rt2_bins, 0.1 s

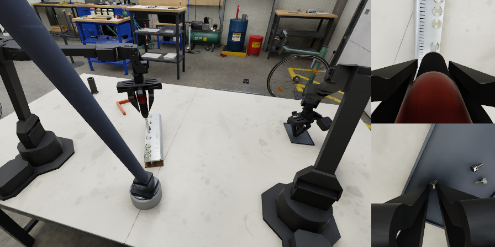R 452 -536 15, -2 -2 -100, 59 -81 0, 8. L 226 89 192, -1 -4 -100, -40 92 -3, 35. Camera -310 -211 571, 77 20 -60, 26 -97 1

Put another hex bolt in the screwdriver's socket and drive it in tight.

0 128 128 128 128 129 128 255 128 128 128 128 128 128 164
